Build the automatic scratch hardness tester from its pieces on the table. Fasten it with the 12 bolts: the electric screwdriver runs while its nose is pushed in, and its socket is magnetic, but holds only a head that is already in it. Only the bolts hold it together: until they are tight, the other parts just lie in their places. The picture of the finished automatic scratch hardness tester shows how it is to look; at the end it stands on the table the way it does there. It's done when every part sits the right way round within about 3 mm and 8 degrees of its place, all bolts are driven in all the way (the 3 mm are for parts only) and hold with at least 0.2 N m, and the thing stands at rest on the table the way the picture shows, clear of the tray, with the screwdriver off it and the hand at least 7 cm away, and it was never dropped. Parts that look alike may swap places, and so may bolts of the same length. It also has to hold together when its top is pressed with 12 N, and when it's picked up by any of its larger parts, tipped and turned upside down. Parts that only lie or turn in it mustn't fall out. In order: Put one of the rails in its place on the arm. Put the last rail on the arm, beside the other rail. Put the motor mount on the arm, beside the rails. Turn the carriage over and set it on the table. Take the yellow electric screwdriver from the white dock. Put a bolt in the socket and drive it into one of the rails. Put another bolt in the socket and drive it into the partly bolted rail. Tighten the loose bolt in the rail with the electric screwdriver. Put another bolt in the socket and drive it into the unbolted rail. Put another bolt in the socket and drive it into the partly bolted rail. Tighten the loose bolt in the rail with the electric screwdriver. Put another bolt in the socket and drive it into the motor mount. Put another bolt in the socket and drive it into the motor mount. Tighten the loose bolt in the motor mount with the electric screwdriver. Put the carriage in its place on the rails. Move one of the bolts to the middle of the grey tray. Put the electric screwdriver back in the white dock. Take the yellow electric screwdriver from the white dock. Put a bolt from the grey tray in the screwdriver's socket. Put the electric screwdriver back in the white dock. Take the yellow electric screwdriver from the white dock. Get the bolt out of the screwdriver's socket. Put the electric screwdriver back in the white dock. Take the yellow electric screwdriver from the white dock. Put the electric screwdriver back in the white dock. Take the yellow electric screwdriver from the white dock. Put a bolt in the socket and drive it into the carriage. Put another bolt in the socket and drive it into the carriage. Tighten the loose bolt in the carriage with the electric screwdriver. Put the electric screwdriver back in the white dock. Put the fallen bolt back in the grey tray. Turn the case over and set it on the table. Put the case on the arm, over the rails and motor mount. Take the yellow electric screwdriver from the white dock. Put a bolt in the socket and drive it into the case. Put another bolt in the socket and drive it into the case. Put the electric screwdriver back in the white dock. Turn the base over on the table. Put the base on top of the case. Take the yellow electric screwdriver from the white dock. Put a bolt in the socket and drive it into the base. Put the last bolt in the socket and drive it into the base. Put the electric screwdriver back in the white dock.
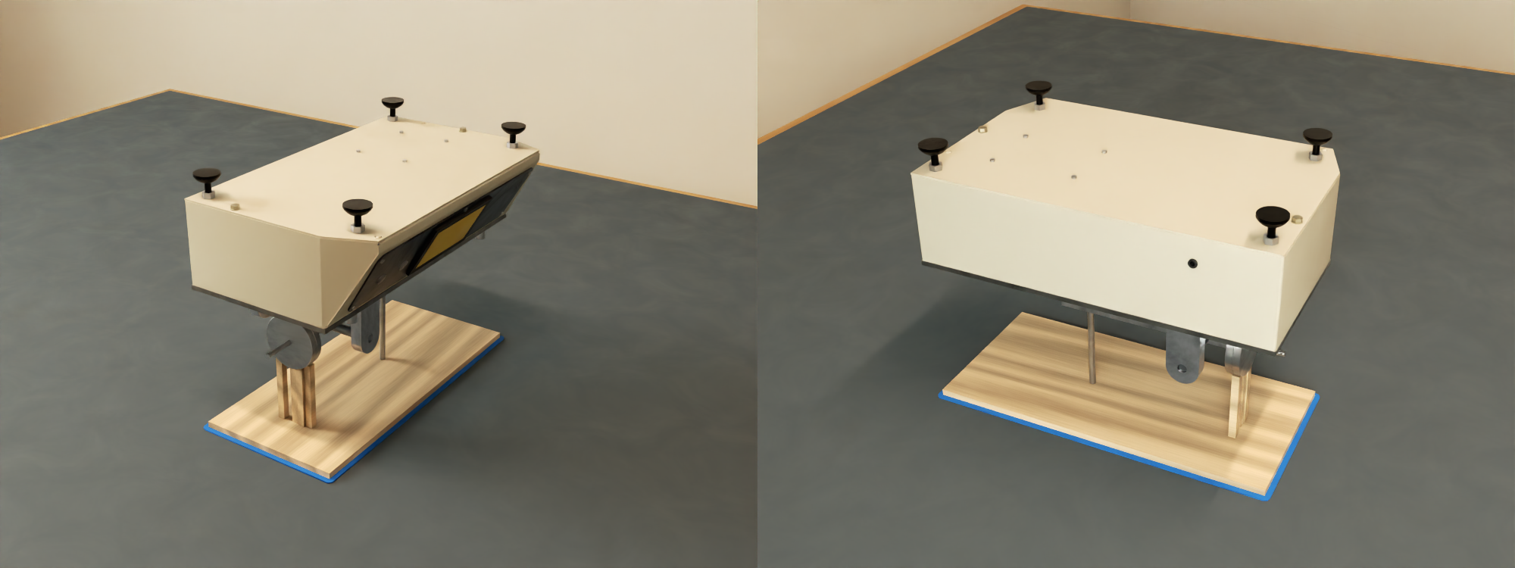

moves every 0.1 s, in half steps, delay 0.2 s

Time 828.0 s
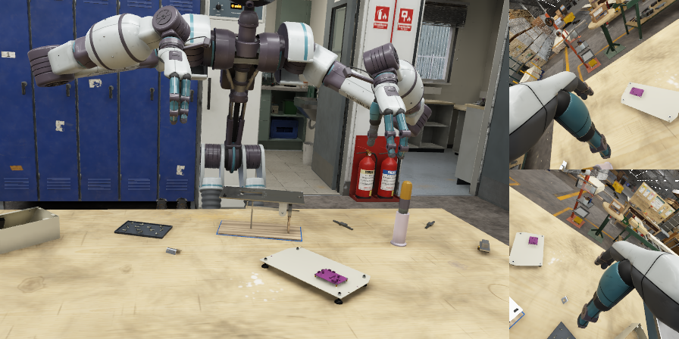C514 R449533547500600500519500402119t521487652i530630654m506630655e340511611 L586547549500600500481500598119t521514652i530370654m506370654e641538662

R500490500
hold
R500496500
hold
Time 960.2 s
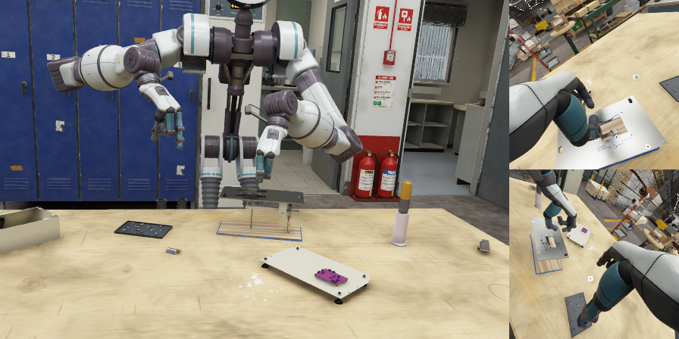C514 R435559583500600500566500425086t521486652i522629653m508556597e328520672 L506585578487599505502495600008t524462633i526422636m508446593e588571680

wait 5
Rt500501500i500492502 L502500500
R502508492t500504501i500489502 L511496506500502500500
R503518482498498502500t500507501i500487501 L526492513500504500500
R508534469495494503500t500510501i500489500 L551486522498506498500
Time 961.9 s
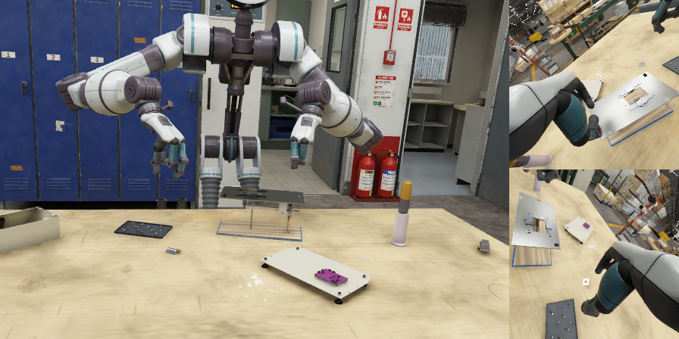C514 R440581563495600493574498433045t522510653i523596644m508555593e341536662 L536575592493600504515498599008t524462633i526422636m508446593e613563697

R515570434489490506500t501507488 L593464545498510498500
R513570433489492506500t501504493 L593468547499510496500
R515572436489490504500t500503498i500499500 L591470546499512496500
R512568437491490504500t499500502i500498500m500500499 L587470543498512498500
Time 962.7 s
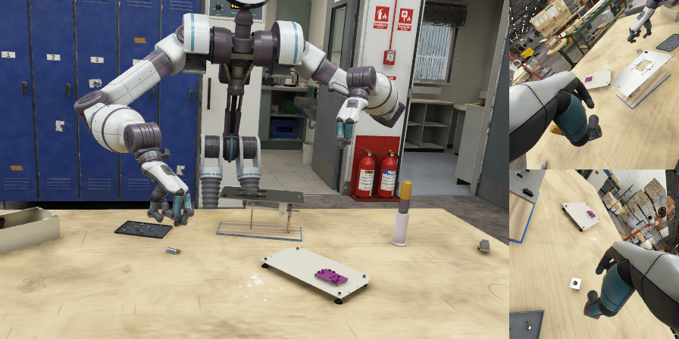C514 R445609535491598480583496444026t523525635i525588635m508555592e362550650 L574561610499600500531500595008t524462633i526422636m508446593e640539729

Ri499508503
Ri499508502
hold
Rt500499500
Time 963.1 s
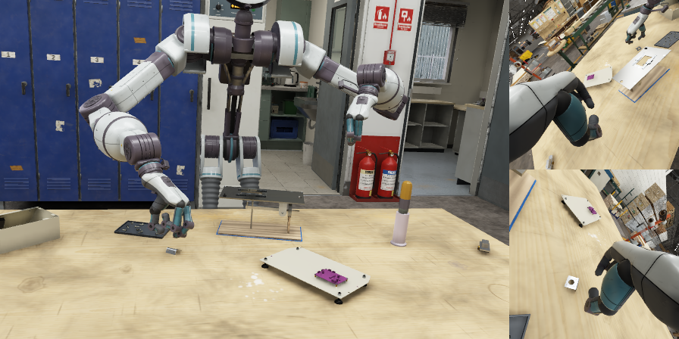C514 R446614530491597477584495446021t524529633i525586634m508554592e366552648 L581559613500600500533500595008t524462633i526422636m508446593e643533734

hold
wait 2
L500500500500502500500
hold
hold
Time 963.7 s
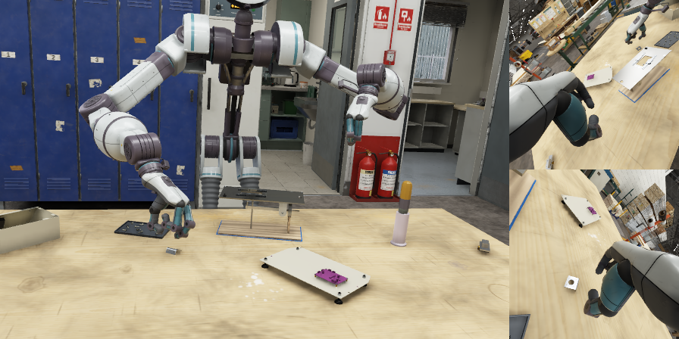C514 R446614530491597477584495446024t524527633i525590635m508554593e366552648 L581559613500600500533500595008t524462633i526422636m508446593e643534734

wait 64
Lt500504505i498494507
Lt500515515i496477517
Lt501534520i495459518
Lt499542514i498458509
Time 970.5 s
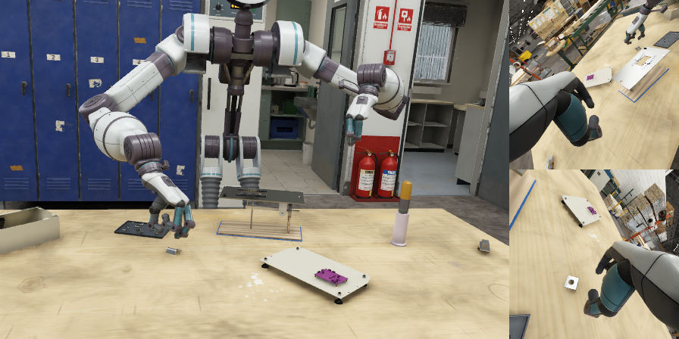C514 R446614530491597477584495446024t524527633i525590635m508554593e366552648 L581559613500600500533500594012t524464636i525418640m508446593e643534734

Lt500536504i500475500
Lt497521498i501489497
hold
hold
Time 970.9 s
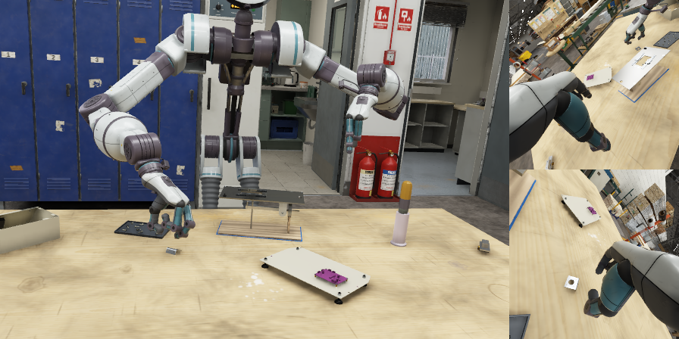C514 R446614530491597477584495446024t524527633i525590635m508554593e366552648 L581559613500600500533500594078t524508653i522374654m508446593e643534734

Li500499500
hold
hold
hold
hold
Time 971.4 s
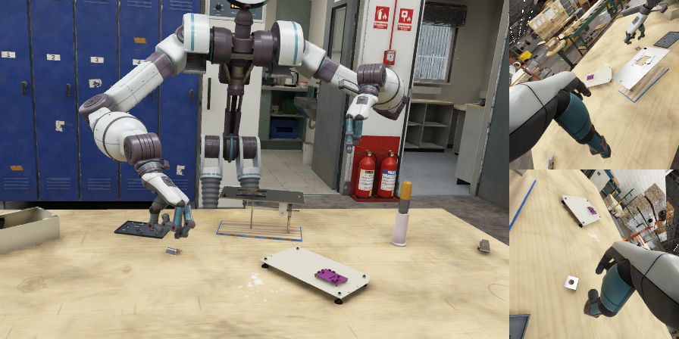C514 R446614530491597477584495446024t524527633i525590635m508554593e366552648 L581559613500600500533500594085t522513652i522370653m508446593e643534734

hold
R503504505
R506516511
R509530518e497506507
R510540524
R510542522
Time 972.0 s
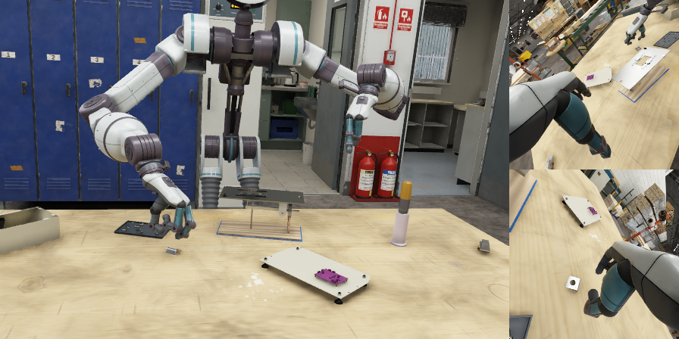C514 R447615531491597477584495446024t524527633i525590635m508554593e366553649 L581559613500600500533500594085t521513652i522370653m508446593e643533734

R507538516
R505526507
R502514502
R500508500
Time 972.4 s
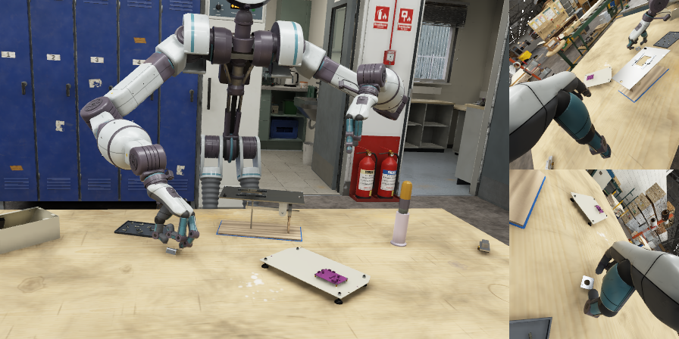C514 R449624536491597477584495446024t524527633i525590635m508554593e366555651 L581559613500600500533500594085t521513652i522370653m508446593e643534734

R500504500
R502502500500498500500
Rt500501500i500499500
Rt500505500i500495500
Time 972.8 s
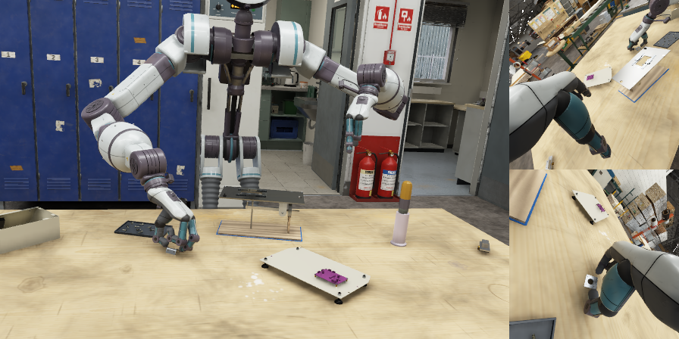C514 R449626536491597477584495446024t524527633i525590635m508554593e366556651 L581559613500600500533500594085t521513652i522370653m508446593e643534734

hold
Ri500495500
Rt500502500i501495500
Ri501495500
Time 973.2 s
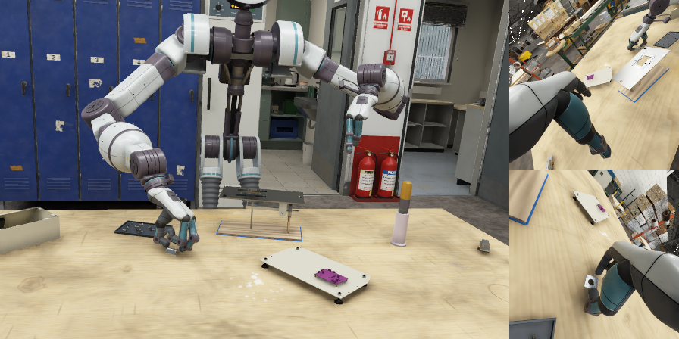C514 R449626536491597477585495447019t524531633i525586635m508554593e366556651 L581559613500600500533500594085t521513652i522370653m508446593e643534734

Rt500502500i501495500
Rt500503500i500495500
Rt500503500i500495500
Rt500499500i500498500
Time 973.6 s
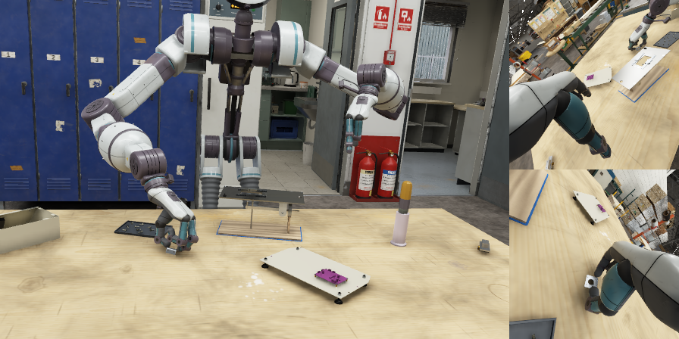C514 R449626536491597477585495447014t524533633i526580635m508554593e366556651 L581559613500600500533500594085t521513652i522370653m508446593e643534734

Rt500501499i500498499m500500499
Rt500502498i500497498m500499496
hold
Rt500504499i501496499m500500496
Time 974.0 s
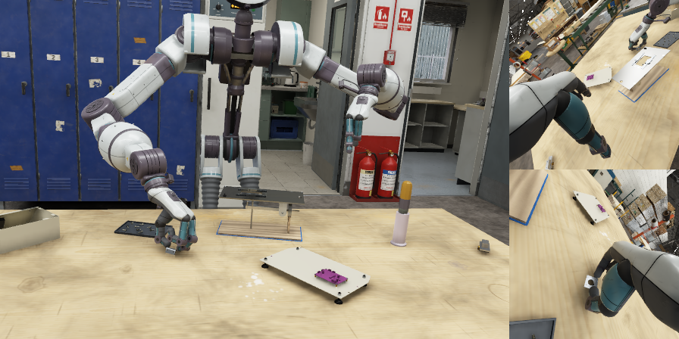C514 R449626536491597477585495447012t524533633i526578636m508554593e366556651 L581559613500600500533500594085t521513652i522370653m508446593e643534734

Rt500503499m500500496
Rm500500496
Rt500503499m500500496
R500500500m500500497
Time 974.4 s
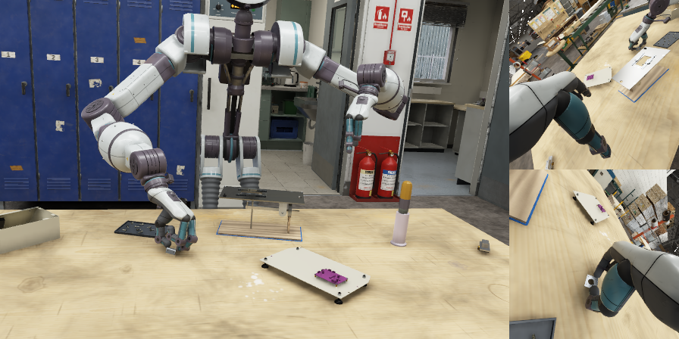C514 R449626536491597477585495447011t524535633i526578636m508554587e366556651 L581559613500600500533500594085t521513652i522370653m508446593e643534734

Ri500496498m500501497
hold
hold
hold
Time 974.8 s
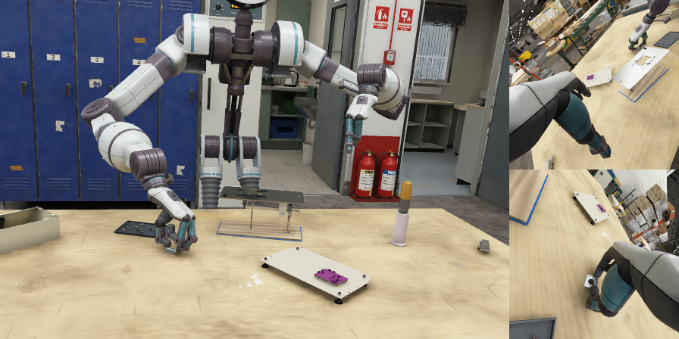C514 R449626536491597477585495447011t524535633i526578636m508554583e366556651 L581559613500600500533500594085t521513652i522370653m508446593e643534734

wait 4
L498500500500498500500t500493501i500501500
R500498500 L489504494502494498500t500490501i500504501
R500496500 L477508483505488497500t500488501i500507502
R498494500502502498500 L455516471509476496500t500489500i500509501
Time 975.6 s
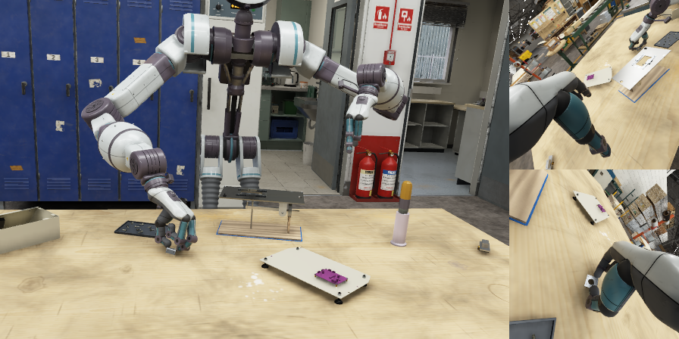C514 R449625536491597477585495447011t524535633i526578636m508554582e366556651 L581559613500600500532500595081t522510652i522372653m508446593e643534734

R498492498503504496500 L434524461513464494500t500489500i500511501
R498490498505508495500 L420526452516458493500t500489500i500511500
R498488498510512492500 L413524444518456491500t500489500i500510500
R498488498512516488500 L411522446518454493500t500488500i500511500
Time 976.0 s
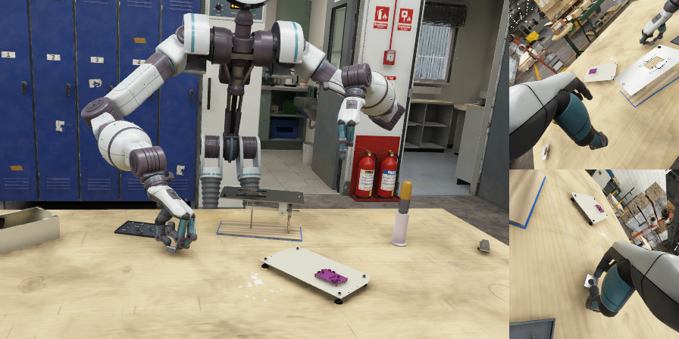C514 R449624536492597479583495445011t524535634i526578636m508554582e366556651 L570563607501600508513492599061t522496653i522384655m508446593e637543720

R498494498515518487500 L412522450518452493500t500488500i500511500
R498496500519522485500 L413524453519454496500t500489500i500511500e413516381
R496494497519524485500 L414526449519454498500t500491500i500511500e430482387
R494494497519524485500 L417526445518454500500t500492500i500511500e446456392
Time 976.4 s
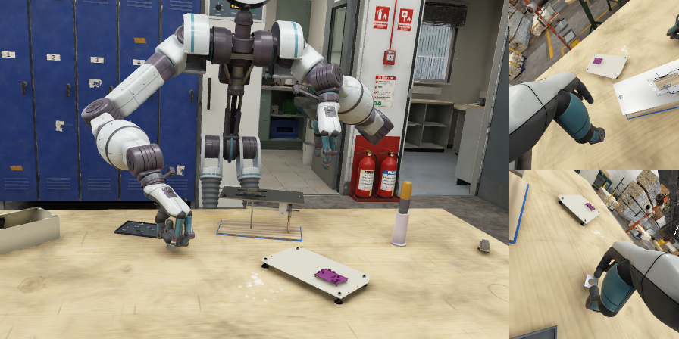C514 R449622536499599489576494435011t524535634i526578636m508554582e367556651 L552568596499597522479478595040t522482653i522397655m508446593e618554693

R496498497520524483500 L417526447518454501500t500492500i501511500e448448398
R496498499520524483500 L416528451517454505500t500492500i501511500e447450408
R496498499518524483500 L415530453517454507500t500492500i501511500e443450416
R496496499518524483500 L415530453517454507500t500491500i501511500e441450423
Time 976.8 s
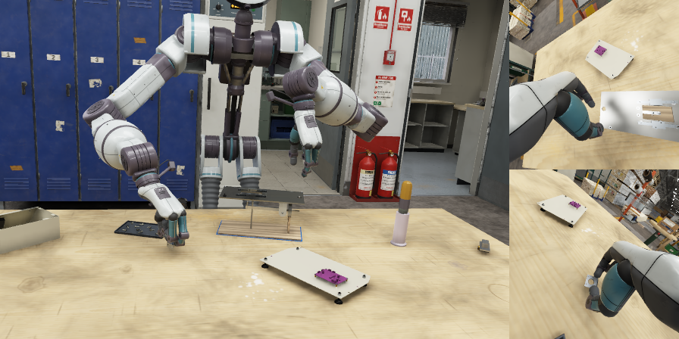C514 R449621536510599503562497422011t524535634i526578636m508554582e368557650 L534574586489593534449465579024t522472653i522410655m508446593e605547670

R496496499518524483500 L417528453515454509500t500496500i501505500e440452429
R496496499516524483500 L417528453512454511500t500497500i501504500e443452438
R496498499512524480500 L417530453512454512500t500498500i500502500e442454444
R496496499510524478500 L417530453511454514500i500504499e438468451
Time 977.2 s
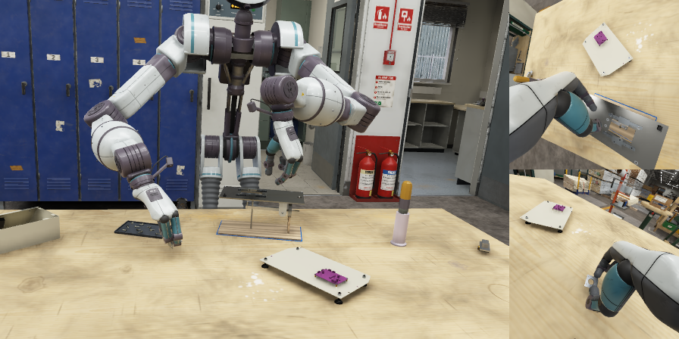C514 R448621536523596513547501412011t524535634i526578636m508554582e369558651 L515580576471587539429453552010t522464653i524421655m508446593e592536653

R496498501510524478500 L419530454511454514500t500494498i500508498m500500497
R496500501508524477500 L421534456509454516500t500490497i501511497m500501496e425520477
R498498502507524475500 L419538456507454516500t500492498i501508498e433508479
R497498504509524475500 L422542458505456515500t500496499i500503499m500500496
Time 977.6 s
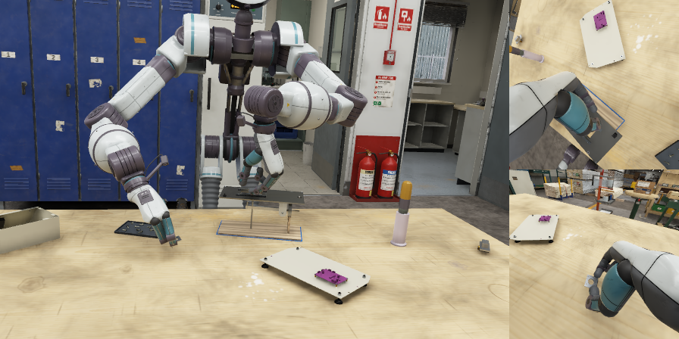C514 R449620536541590515531502405011t524535634i526578636m508554582e368561654 L497586566450580534421442521003t522460652i524427654m508446591e578531643

R497500504508524477500 L422546460503456517500t500506502i499490502m500500503e437522490
R496498501508524477500 L424548461503456517500i498490503m500500503
R497498504508524477500 L426546461501458516500m500500503
R499500504506520481500 L429550466501460516500m500499502
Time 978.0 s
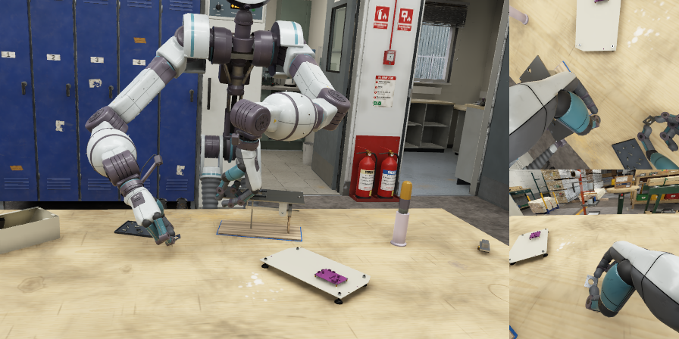C514 R449619537558580512514504401011t524535633i526578635m508554582e367564660 L479595556432571518427432493000t522457652i524428653m508446590e563534639

R500500502505516485500 L433548469499462516500
R498498500504512489500 L450536476498470512500
R500500502503508493500 L467526483497478507500
R500498500501504496500 L485512491
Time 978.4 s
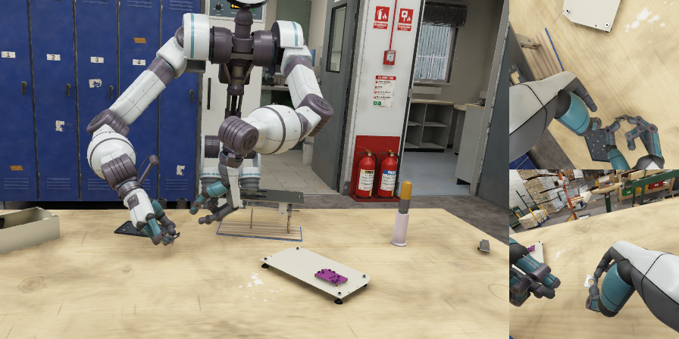C514 R449618537570571507501508400011t524535633i526578635m508554582e366568665 L464604548422563499440425472006t522461653i523423655m508446592e549540639

Ri500497499 L494506499
hold
hold
hold
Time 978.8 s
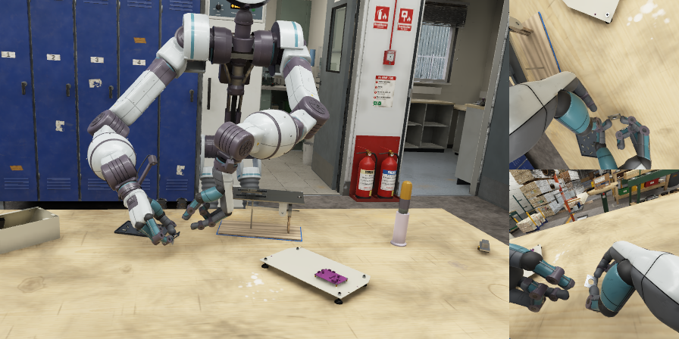C514 R449618537572570505499509400011t524535633i526578636m508554582e366569666 L461607547421561493443424469006t522461653i523423655m508446593e546543640

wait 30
Rt501502499
hold
hold
hold
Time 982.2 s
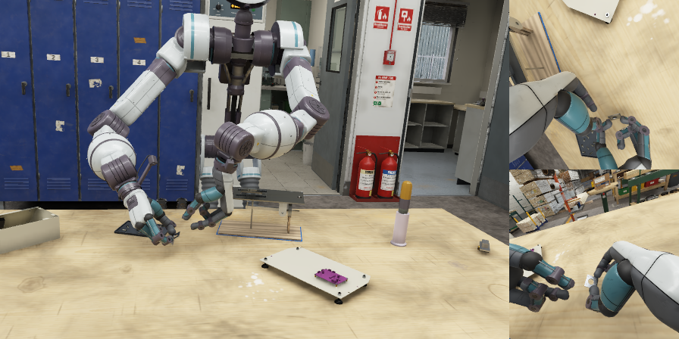C514 R449618537572570505499509400011t524535633i526578636m508554582e366569666 L461607547421561493443423470006t522461653i523423655m508446593e546543640

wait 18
Rt500503499
hold
hold
hold
hold
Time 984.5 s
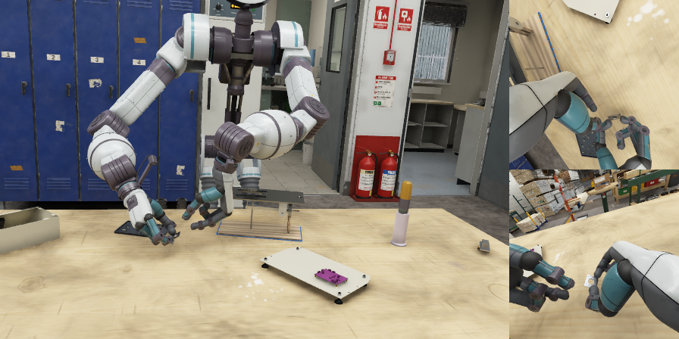C514 R449618537572570505499509400011t525535633i526578636m508554582e366569666 L461607547421561493443423470006t522461653i523423655m508446593e546543640

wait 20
L500502498
L497506493
L492510486502502498500e478482488
L486514477e459466478
L481518472502502498500e448458476
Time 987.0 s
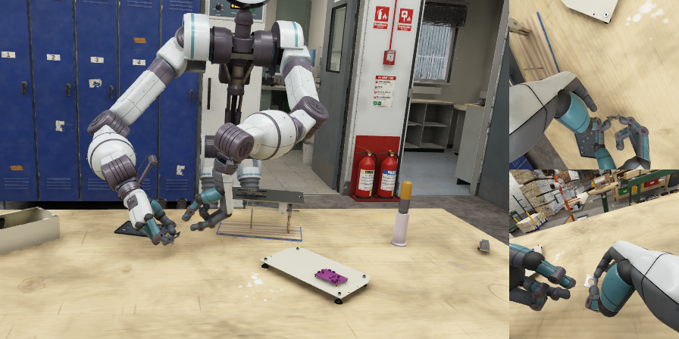C514 R449618537572570505499509400011t525535633i526578636m508554582e366569666 L460608546421561493443424470006t522461653i523423655m508446593e545543640

R500500500 L478518477502502498500
L480518488e454472487
L483514495500500498500
L487508495e479484494
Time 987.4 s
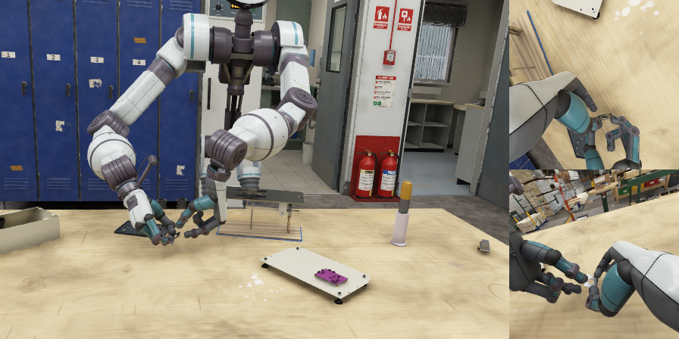C514 R449618537572570505499509400011t525535633i526578636m508554582e366569666 L456612541422562496442425469006t522461653i523423655m508446593e534535636

L490512500
L494506499
hold
hold
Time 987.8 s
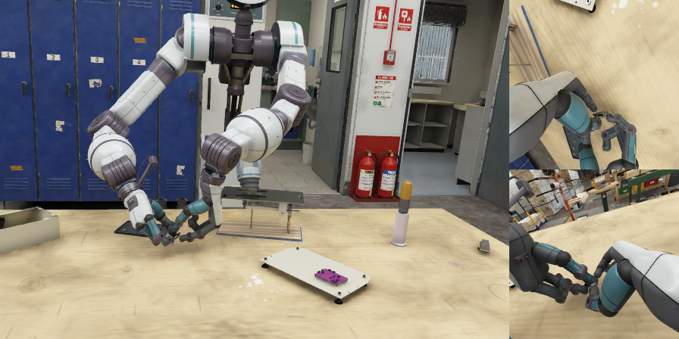C514 R449618537572570505499509400011t525535633i526578636m508554582e366569666 L454614540422563496441425469006t522461653i523423655m508446593e529532634

Li500502500
L500500500t500496501i501506500
Li501506500
Lt500496500i501507500
Lt500494500i501506500
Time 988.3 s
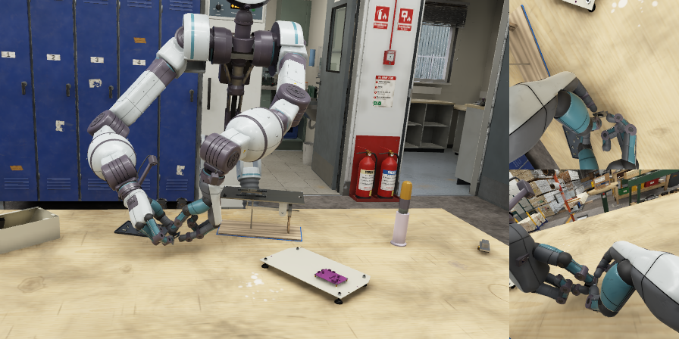C514 R449618537572570505499509400011t525535633i526578636m508554582e366569666 L453614540422563496441425469005t522460653i524424655m508446593e528532634

Lt500494500i501506500
Lt499494500i500505500
Rt500503498 Lt499498499i500503499
Lt500495498i501505498m500500499
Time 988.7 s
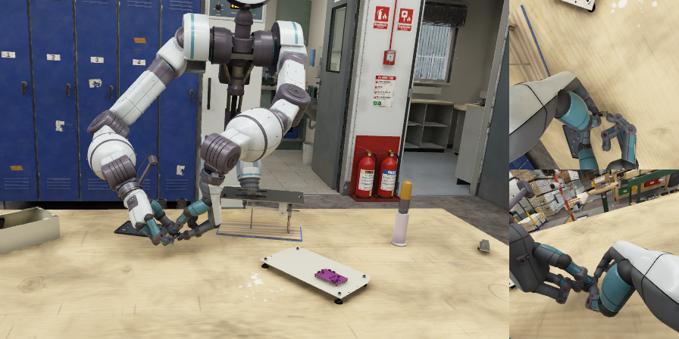C514 R449618537572570505499509400011t524535634i526578636m508554582e366569666 L453614540422563496441425469000t522455654i525432656m508446593e528532634

Lt500491496i501508497m500500496
Lt501489496i502509497
Lm500500496
Lt500490497m500500496
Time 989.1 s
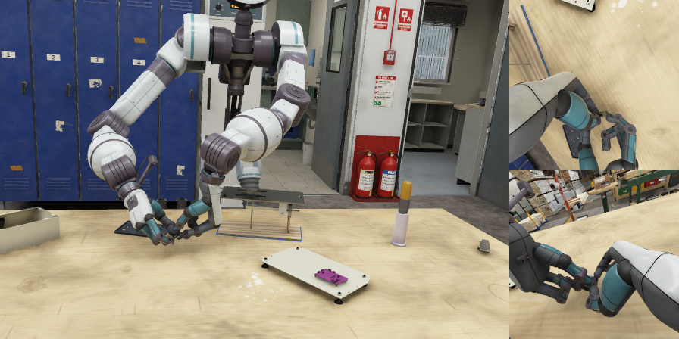C514 R449618537572570505499509400010t524535633i526578636m508554582e366569666 L453614540422563496441425469000t522454653i525435655m508446591e528532634

Lm500500496
Lm500500496
Lm500500496
Lm500500496
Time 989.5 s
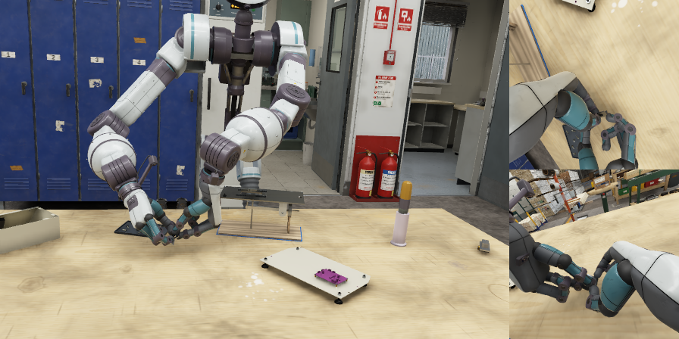C514 R449618537572570505499509400010t524535633i526578636m508554582e366569666 L453614540422563496441425469000t523453653i526436655m508445586e528532634

Lm500500496
hold
Rt500502499i500498499 Lm500499498
Rt500501500i500499500
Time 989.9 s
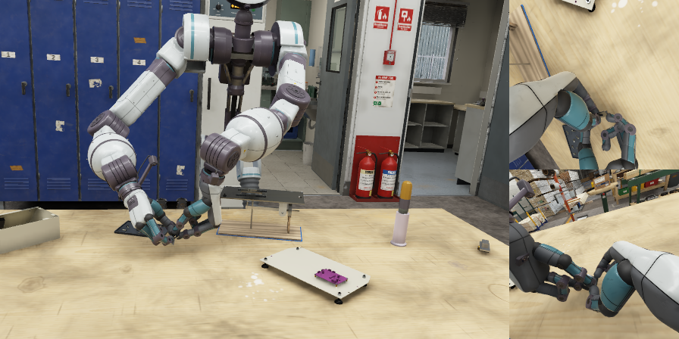C514 R449618537572570505499509400010t524535633i526578636m508554582e366569666 L453614540422563496441425469000t522453653i526436655m508445581e528532634

Rt500499500i500501500
hold
Rt500499500i500502500
Rt500499499
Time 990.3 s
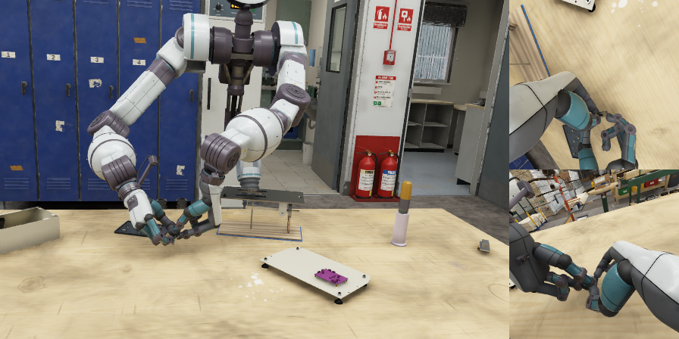C514 R449618537572570505499509400011t524535634i526578636m508554582e366569666 L453614540422563496441425469000t522453653i526436655m508444579e528532634

Rt500497499i499504500
Rt500493499i499508500m500500503 Lt501491497
Rt501492498i499510499m500500506
Rt500491501i499509499m500500507
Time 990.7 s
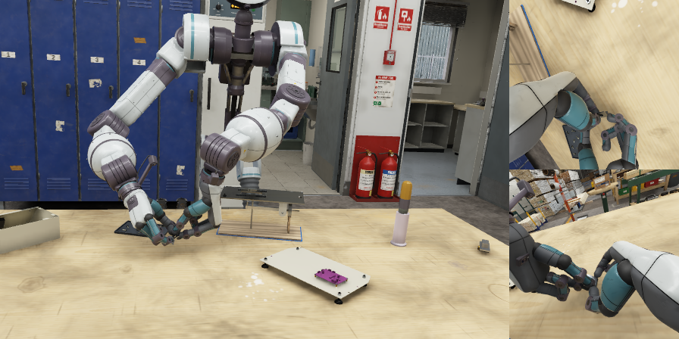C514 R449618537572570505499509400014t524533633i526580636m508554582e366569666 L453614540422563496441425469000t522453653i526436655m508444579e528532634

Rt500496501m500500507
Rt500500501
R498498500m500500503
R492492500
